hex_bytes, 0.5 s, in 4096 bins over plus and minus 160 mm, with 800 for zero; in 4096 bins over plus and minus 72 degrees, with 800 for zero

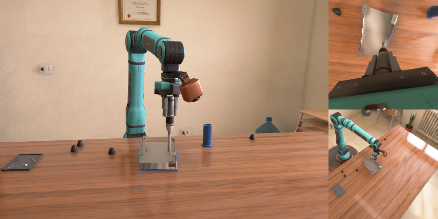R 24 224 1005, 0 100 0, 87 0 49, 30. Base. Camera 418, 0 21 98, 100 -2 0

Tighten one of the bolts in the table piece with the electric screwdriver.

7FE7FE80F800800800FFF800800800
